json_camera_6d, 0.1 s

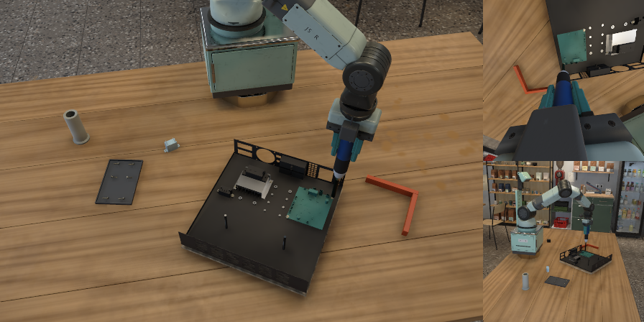R 227 -22 916, 2 64 77, -92 -30 27, 33. Camera 892, -2 -64 -76
{"arm": {"position": [0.227, -0.022, 0.916], "rotation": [-0.398, 0.711, -0.580, -0.917, -0.297, 0.265], "gripper": 0.033}}

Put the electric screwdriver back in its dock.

{"arm": {"position": [0.218, -0.035, 0.903], "rotation": [-0.431, 0.700, -0.570, -0.902, -0.322, 0.286], "gripper": 0.001}}
